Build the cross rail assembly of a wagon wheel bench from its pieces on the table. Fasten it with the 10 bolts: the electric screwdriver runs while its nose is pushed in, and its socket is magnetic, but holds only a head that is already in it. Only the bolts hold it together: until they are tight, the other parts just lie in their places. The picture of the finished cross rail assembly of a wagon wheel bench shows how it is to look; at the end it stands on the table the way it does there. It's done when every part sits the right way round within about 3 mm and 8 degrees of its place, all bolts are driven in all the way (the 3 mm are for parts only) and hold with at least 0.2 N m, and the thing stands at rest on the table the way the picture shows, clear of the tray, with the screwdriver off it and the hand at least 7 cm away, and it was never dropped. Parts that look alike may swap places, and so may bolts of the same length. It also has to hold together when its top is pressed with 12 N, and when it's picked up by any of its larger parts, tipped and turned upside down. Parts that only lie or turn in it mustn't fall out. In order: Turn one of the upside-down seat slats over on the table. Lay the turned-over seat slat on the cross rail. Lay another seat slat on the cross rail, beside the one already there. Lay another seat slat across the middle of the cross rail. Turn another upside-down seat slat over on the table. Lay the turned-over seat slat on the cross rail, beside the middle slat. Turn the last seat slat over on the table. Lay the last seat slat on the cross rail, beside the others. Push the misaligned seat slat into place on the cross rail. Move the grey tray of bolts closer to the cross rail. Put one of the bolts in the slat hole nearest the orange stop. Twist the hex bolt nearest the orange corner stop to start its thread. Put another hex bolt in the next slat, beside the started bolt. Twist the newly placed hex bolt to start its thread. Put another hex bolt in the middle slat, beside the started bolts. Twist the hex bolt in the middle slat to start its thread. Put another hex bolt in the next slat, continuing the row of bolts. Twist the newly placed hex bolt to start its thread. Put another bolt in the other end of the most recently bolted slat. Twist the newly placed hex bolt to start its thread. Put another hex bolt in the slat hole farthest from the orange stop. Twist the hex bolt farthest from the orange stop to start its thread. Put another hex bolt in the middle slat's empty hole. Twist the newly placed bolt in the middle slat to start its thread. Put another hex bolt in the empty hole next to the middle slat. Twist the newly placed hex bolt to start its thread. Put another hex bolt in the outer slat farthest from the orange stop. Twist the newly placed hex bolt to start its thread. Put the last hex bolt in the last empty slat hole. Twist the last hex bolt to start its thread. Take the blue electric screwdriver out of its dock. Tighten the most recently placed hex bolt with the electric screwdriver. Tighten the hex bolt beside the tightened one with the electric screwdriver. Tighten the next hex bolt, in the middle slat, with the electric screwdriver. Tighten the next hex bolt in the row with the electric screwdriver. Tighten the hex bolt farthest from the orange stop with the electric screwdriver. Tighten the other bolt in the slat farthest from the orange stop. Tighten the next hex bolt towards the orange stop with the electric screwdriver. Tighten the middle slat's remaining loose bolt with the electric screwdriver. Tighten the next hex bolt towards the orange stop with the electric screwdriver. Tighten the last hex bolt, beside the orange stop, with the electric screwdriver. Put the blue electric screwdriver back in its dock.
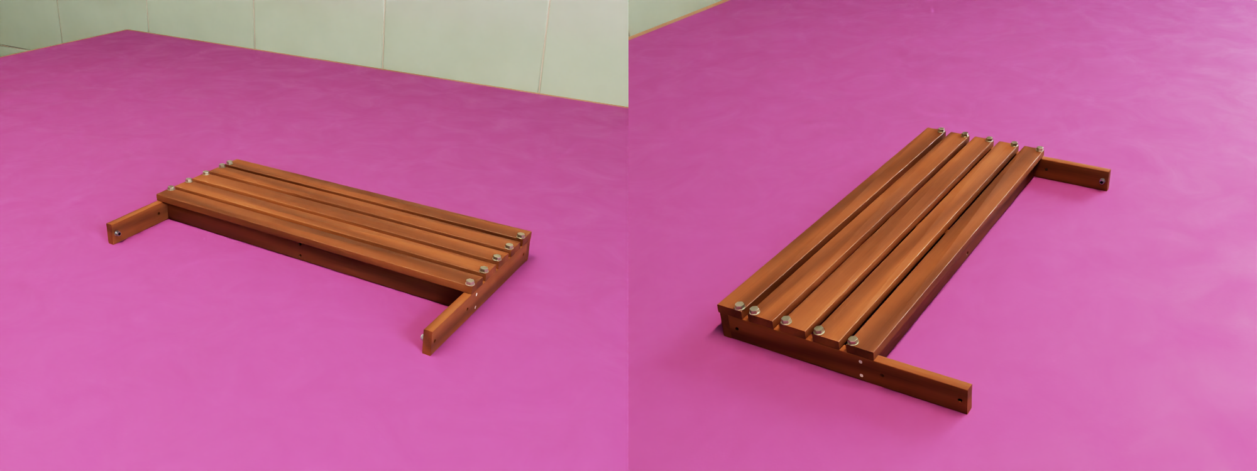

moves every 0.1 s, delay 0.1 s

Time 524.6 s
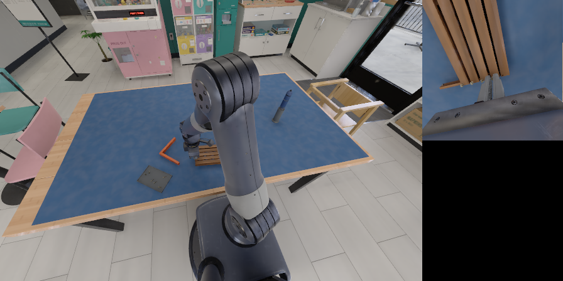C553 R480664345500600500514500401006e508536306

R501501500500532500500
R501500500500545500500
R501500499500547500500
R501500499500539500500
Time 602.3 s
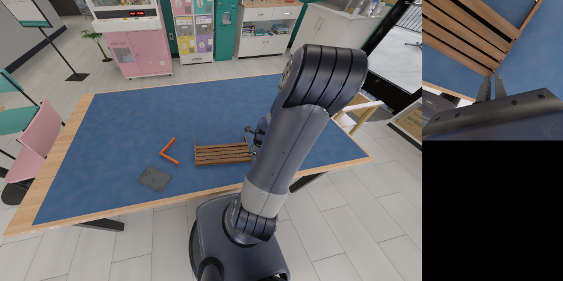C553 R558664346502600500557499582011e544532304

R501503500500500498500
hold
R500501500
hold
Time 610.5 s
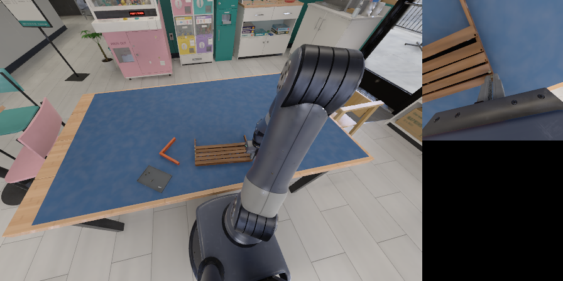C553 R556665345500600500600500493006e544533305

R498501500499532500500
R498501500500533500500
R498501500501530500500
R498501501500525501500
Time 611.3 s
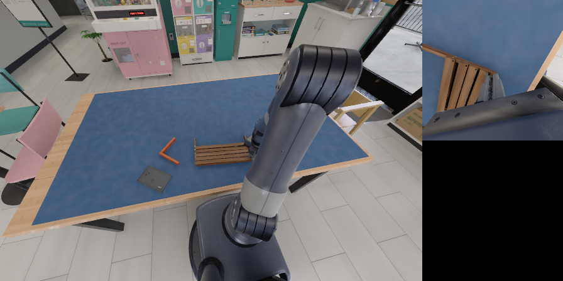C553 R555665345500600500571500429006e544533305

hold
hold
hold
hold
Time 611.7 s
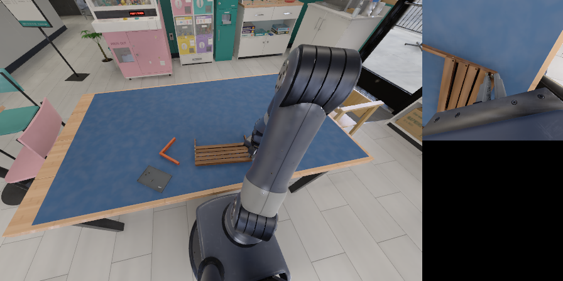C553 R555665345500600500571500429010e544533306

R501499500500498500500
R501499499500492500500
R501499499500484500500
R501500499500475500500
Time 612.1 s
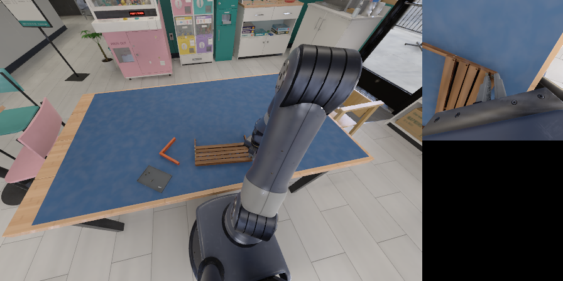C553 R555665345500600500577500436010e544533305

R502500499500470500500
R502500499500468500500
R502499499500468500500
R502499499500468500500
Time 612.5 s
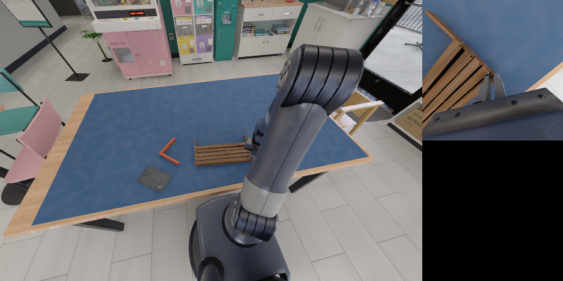C553 R556665345500600500597500476010e544533305

R502500500500468499500
R502500500500468499500
R502500500500468500500
R502499500500469500500
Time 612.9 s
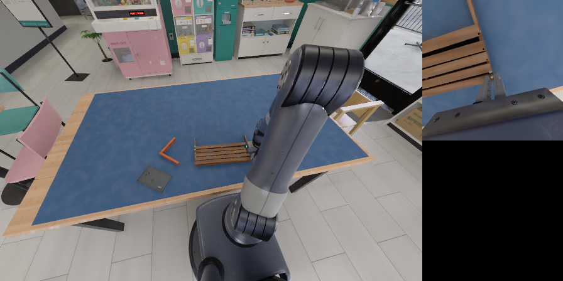C553 R557665345500600500597500525010e545533305

R502499500500469500500
R502500501500468500500
R502500501500470499500
R501500501500474499500
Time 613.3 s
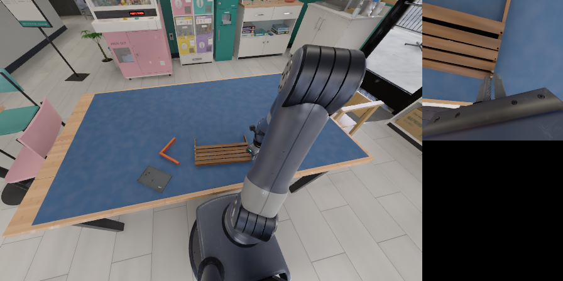C553 R558665346500600500574500567010e545533305

R500500500500482500500
R500500500500491500500
hold
hold
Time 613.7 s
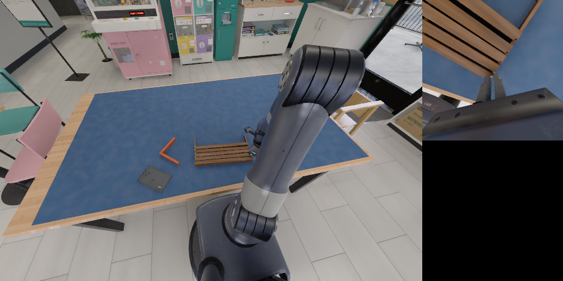C553 R558665346500600500557500582010e545533305

R500500499500500500496
hold
R500500500500500500496
hold
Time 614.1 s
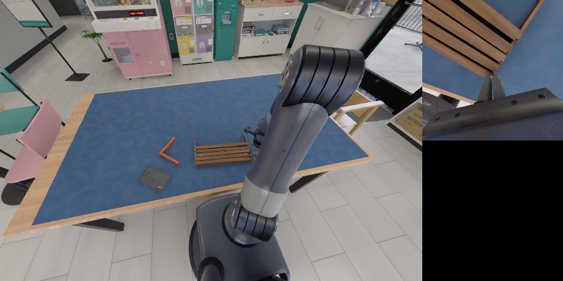C553 R558665346500600500557500582006e545533305

hold
R500501500500500500497
R500501500500502500500
R500501499500509500500
R500501499500517500500
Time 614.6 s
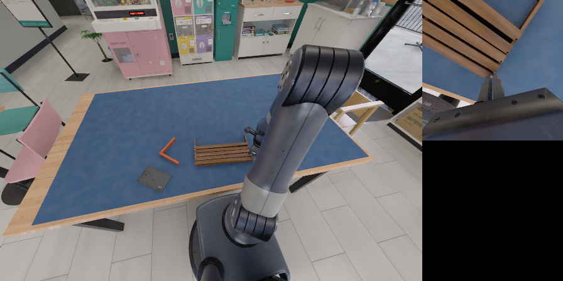C553 R558665346500600499560500580006e545533306

R499501499500525500500
R499501499500530500500
R499501499500532500500
R499501499501532500500
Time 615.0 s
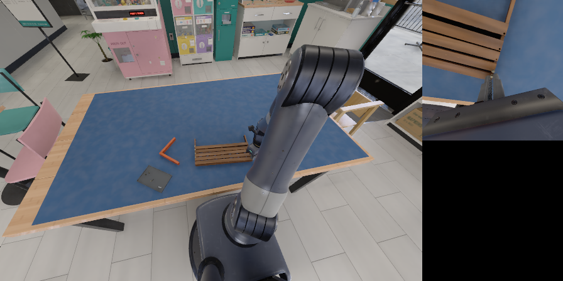C553 R557665345500600499586500552006e545533306

R499501499501533500500
R499501499500532501500
R499501500500533501500
R499501500500533500500
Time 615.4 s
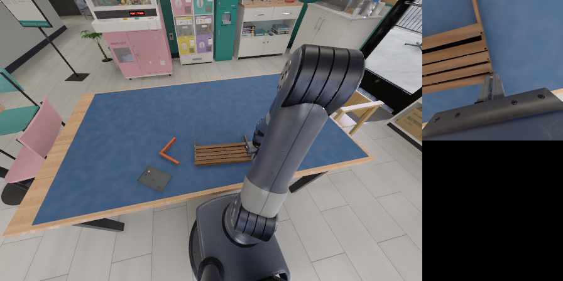C553 R556665345500600500600500505006e544533305

R499501500500532500500
R499501500500532500500
R499501500500532500500
R499501501500531500500
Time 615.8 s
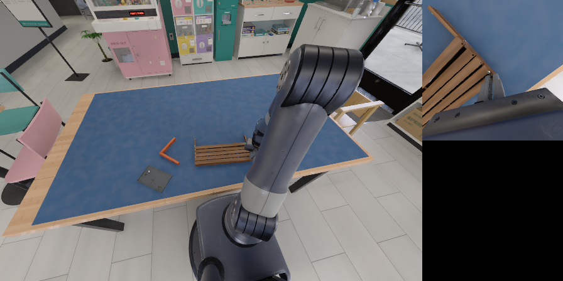C553 R556665345500600500591500458006e544533305

R499501501500527500500
R500501500500519500500
R500501500500510500500
hold
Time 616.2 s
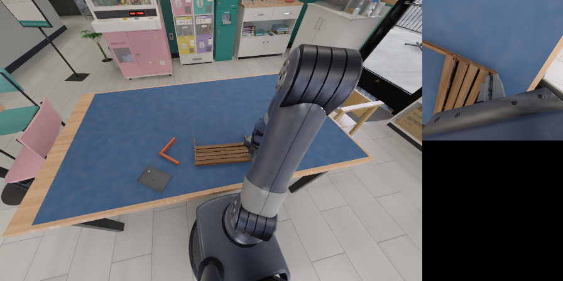C553 R555665345500600500571500430006e544533305

hold
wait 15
R501499500
R500498500
hold
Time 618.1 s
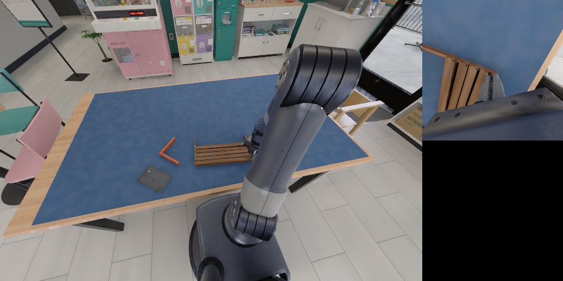C553 R555665346500600500571500429006e544533305

R500499499
hold
hold
hold
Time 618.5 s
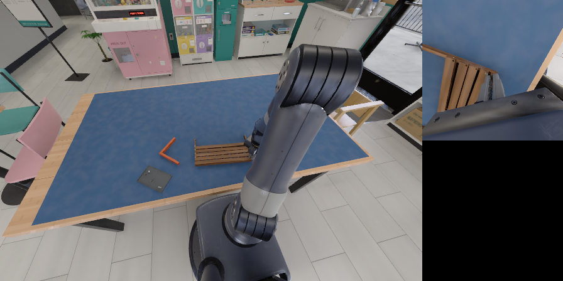C553 R555665345500600500571500429006e543532305

hold
hold
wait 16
R500500500
R500501500500500500504
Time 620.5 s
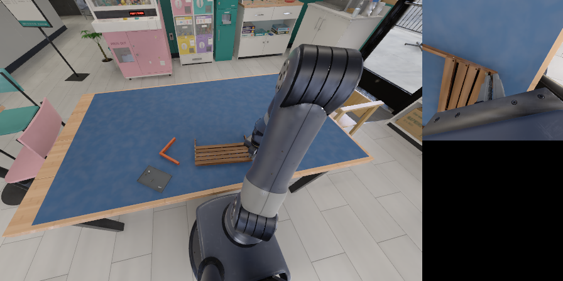C553 R555665345500600500571500429006e543532305

hold
hold
R501500499500495500500
R501500499500488500500
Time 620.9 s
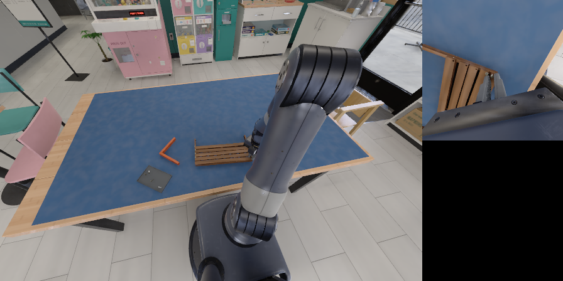C553 R555665345500600500571500430010e544533305

R501499499500479500500
R502499499500472500500
R502500499499469500500
R501500499499468500500
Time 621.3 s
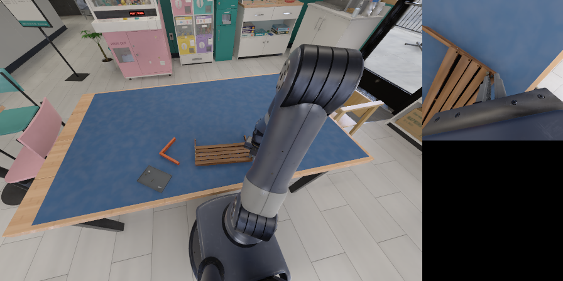C553 R556665345500600500591500458010e544533305

R501500499500468500500
R502500499501468500500
R503499500500468500500
R502499500500468499500
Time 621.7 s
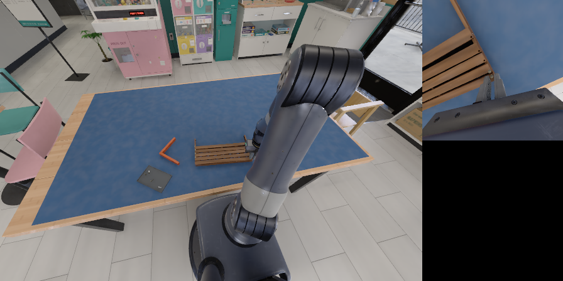C553 R556665345500600500600500506010e544533305

R502500500500468499500
R502500500500469500500
R502500501500468500500
R502500501500468500500
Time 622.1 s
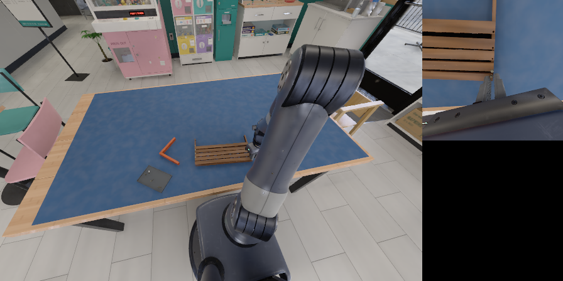C553 R557665345500600500585500552010e545533305

R501500501500472500500
R501500500500478500500
R501499500500486500500
hold
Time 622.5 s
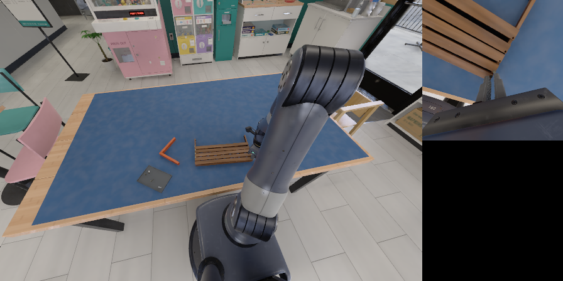C553 R558665346500600500559501581010e545533305

R500500500
R500500500500500500496
hold
R500500499500500500496
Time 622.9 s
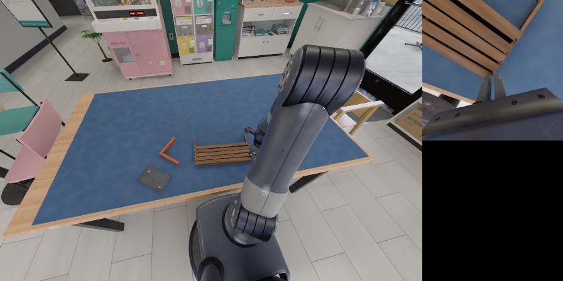C553 R558665346500600499557501582007e545533306

R500500499500500500497
hold
hold
R500501500500501500500
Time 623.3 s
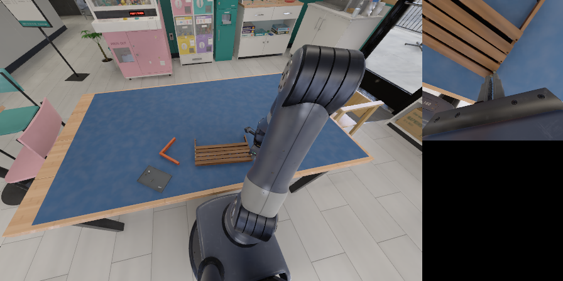C553 R558665346500600500557500582006e545533305

R500501499500506500500
R500502499500512500500
R499502499500520500500
R499502498500528500500
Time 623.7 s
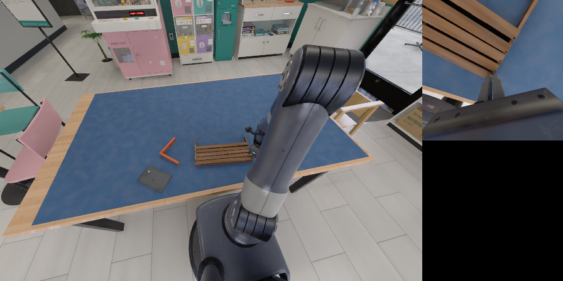C553 R558665346500600500567500574006e545533305

R499502498500532500500
R498501498500533500500
R498501499499533500500
R498501499499533501500
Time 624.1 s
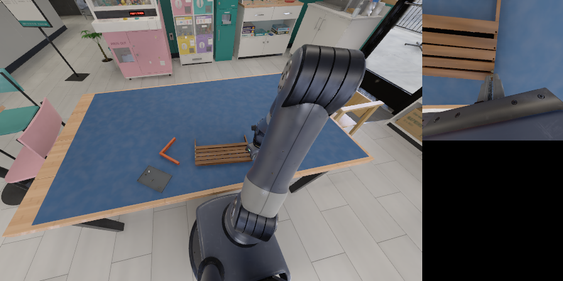C553 R557665345500600500594500535006e544533305

R499502499500532501500
R498502499500533500500
R498502499500533500500
R498502500500533500500
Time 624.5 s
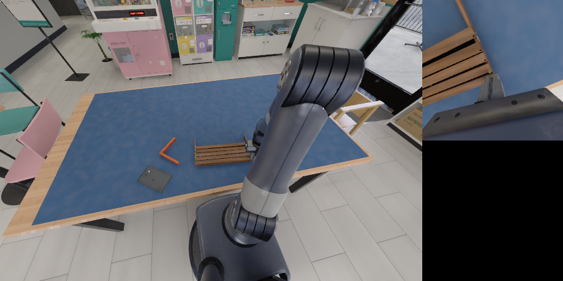C553 R556665345500600500599500487006e544533305

R499501500499533501500
R499501500499532501500
R499502500500528500500
R499502500500523500500
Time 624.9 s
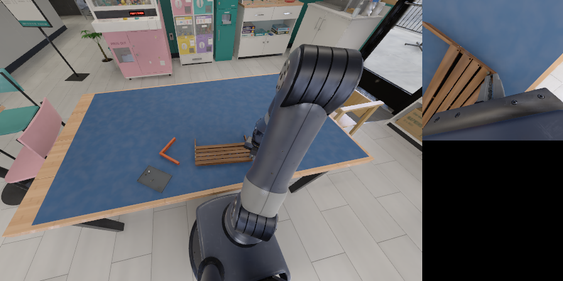C553 R555665345500600500582500443006e544533305

R500501500500515500500
R500501499
hold
hold
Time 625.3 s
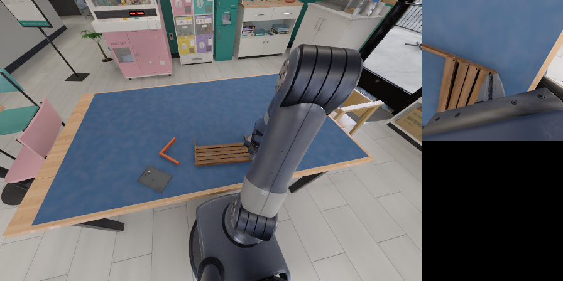C553 R555665346501600500571500429006e544533305

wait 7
R500501499499500501505
hold
hold
hold
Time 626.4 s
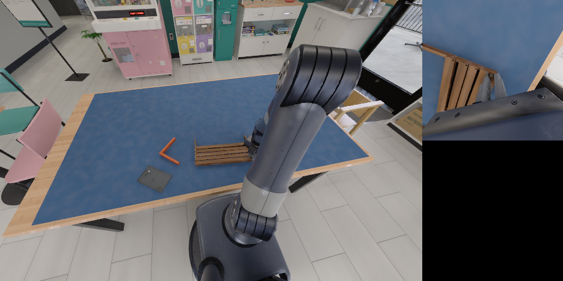C553 R555665345500600500571500430011e544533306

hold
hold
R500498500
R500495500
R500493500
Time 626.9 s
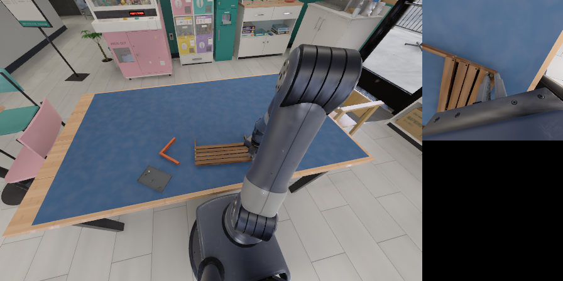C553 R555664345500600499571500429011e543532305

hold
hold
hold
hold
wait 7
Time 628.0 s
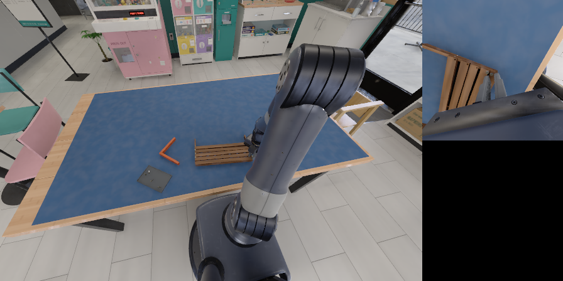C553 R555663346500600500571500429011e543532304

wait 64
R500499499500500500504
R497491499
R493483498
R479481494499495501497
R463484488497487502500
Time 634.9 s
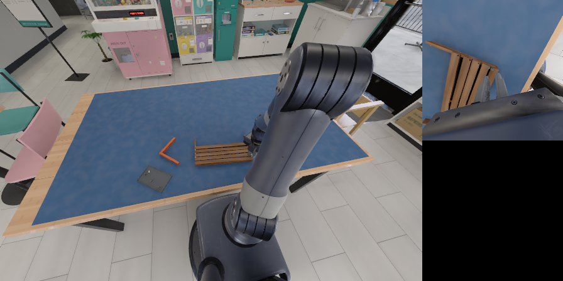C553 R550657344499600499573500432012e540529298

R454491486495477504500
R451498484492468505500
R450501484490463505500
R451502483489461504500
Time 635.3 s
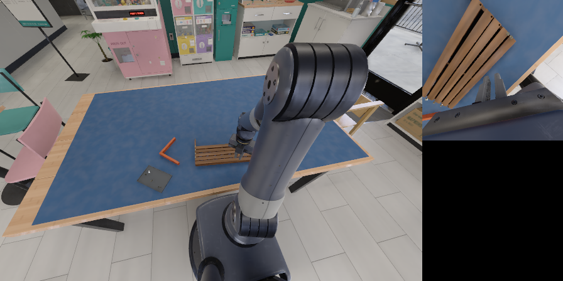C553 R529655338497599487595499470012e532528296

R453502483489461502500
R454502484489462501500
R456501485489463500500
R457501485489463498500
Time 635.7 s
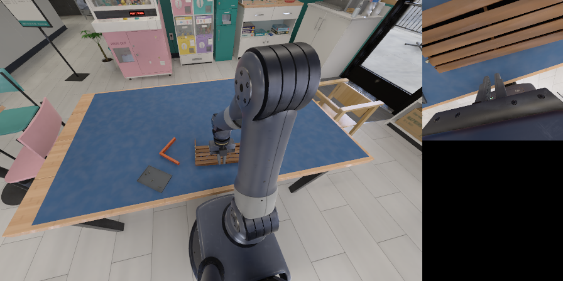C553 R510656331509596472596499527012e522531301

R458502486490463496500
R460503488491464495500
R460502489492465494500
R462501490493467494500
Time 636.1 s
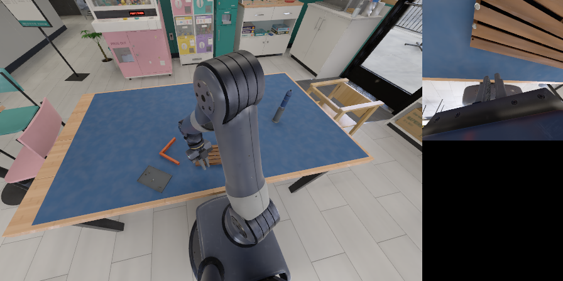C553 R491656325534589470568499574012e505536303

R463501491494467493500
R464501492495468492500
R464500492496468492500
R464500493498469492500
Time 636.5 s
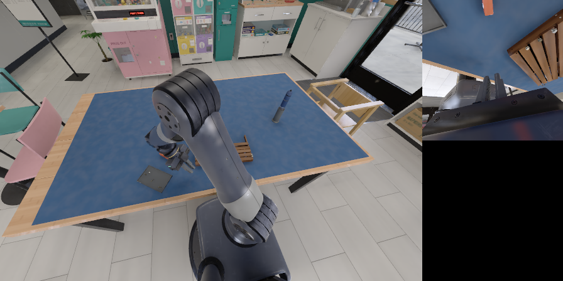C553 R475657322556582486523500597012e487543300

R466500494499470492500
R466500495500470492500
R465500495501470492500
R465500495502471492500
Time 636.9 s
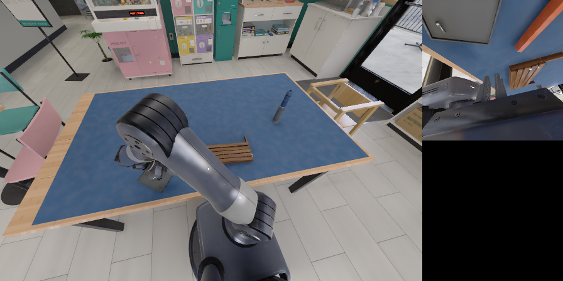C553 R459658322566574514478500598012e474551293

R464500495503471493500
R464500496503472494500
R461500495504473494500
R457502493505475494500
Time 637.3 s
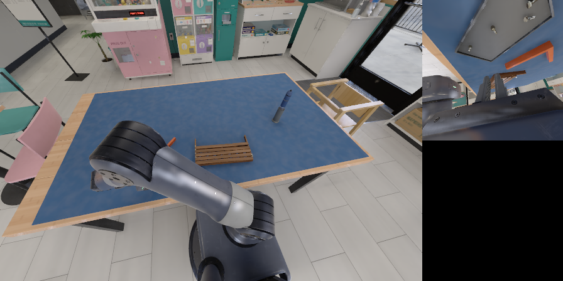C553 R442658320560566545439501579012e465558283

R462510492503482496500
R474519494502491499500
R486521498
R496519499
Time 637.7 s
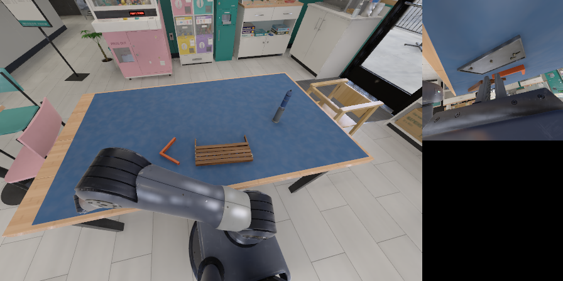C553 R430664317554561558426501568012e457567278

R500511500
hold
R501500500
hold
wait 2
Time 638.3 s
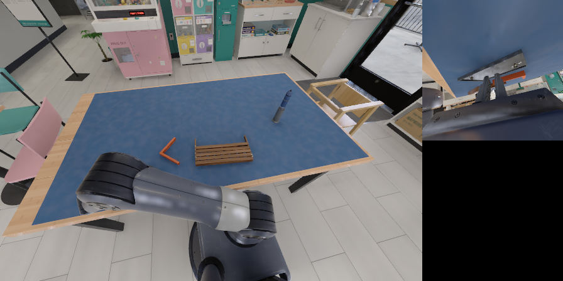C553 R429668317554562558427500568012e456569278

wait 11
R500500501
R500501502
R499503503
R500504502
R501503500
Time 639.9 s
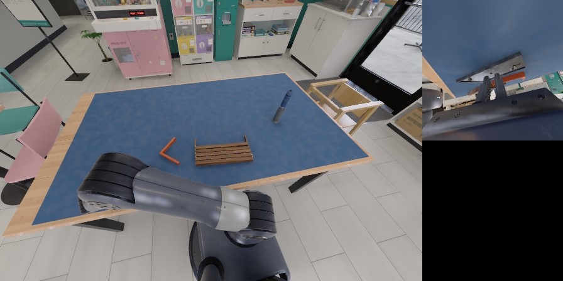C553 R429669318554562558427500568012e455570279

R501502500
R500502500
hold
hold
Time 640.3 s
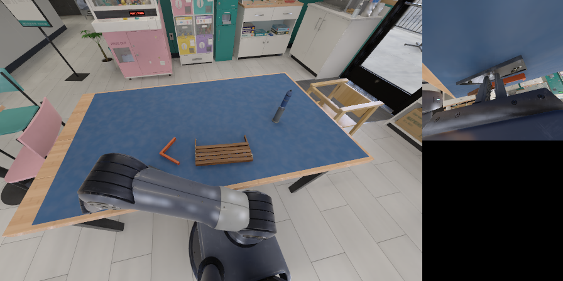C553 R429670318554562558427500568012e455571279

R501500500500500500497
hold
hold
R501499500500500500497
hold
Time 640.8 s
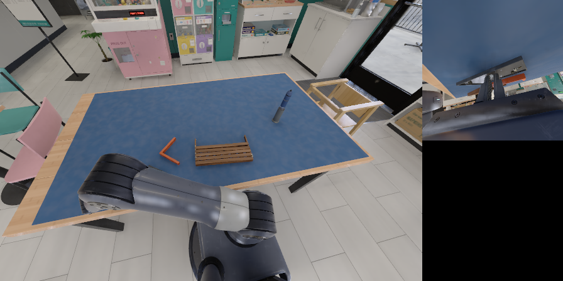C553 R429670318554562558427500568007e455571279

hold
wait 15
R502495500
R505486501
R514478504499500501500
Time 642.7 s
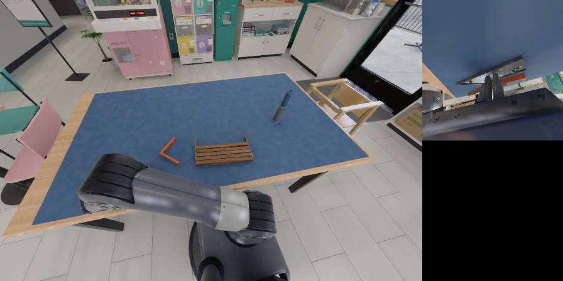C553 R429668318554561558427500568006e456569279

R527476508498501503500
R538481511497503505500
R543488513496505508500
R545494514495507511500
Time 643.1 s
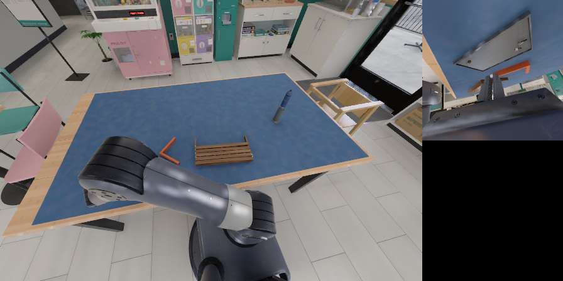C553 R442660322551567554428499570006e468554283

R547497513494508512500
R547499513494507512500
R546499513494507512500
R546498513494507513500
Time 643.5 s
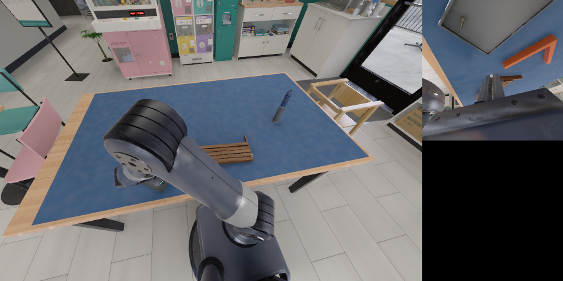C553 R462659328543580542437493577006e485541289

R545498513494507513500
R546498514493507513500
R545497514494507512500
R547497514494508512500
